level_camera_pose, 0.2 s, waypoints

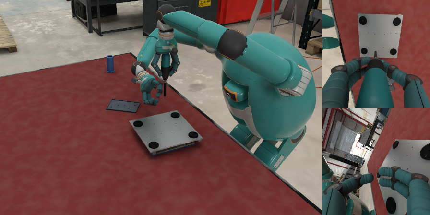R -1 774 1348, 39 18 -90, -51 86 -5, 8, tips 0 -13 129, 12 12 130, -12 12 131. L 29 627 1312, 0 100 0, -92 0 -39, 22, tips 0 20 145, 12 -19 146, -12 -19 146. Base. Camera 913, 1 52 86, 100 -2 0
R500694587539518410449586495008t500500500i500500500m500500500 L507657578500600500408500461022t500500500i500500500m500500500 B500500500

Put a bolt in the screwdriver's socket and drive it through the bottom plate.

R491695594536540416449584518003t500504498i500497498m500497498 L508660579500600500400500503008t500468484i500524489m500528487
